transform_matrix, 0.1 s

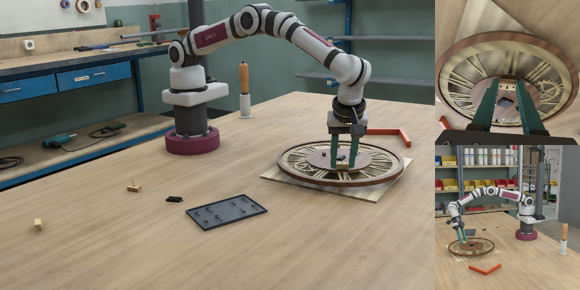R 498 11 48, -20 28 -94, -82 -57 1, 30. Camera 939 -892 428, -65 69 -31, 74 67 -6
matrix: 0.530 -0.824 -0.200 0.498 -0.775 -0.566 0.280 0.011 -0.344 0.007 -0.939 0.048; gripper: 0.030

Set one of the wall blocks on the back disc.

matrix: 0.530 -0.824 -0.200 0.498 -0.775 -0.566 0.280 0.011 -0.344 0.006 -0.939 0.044; gripper: 0.000
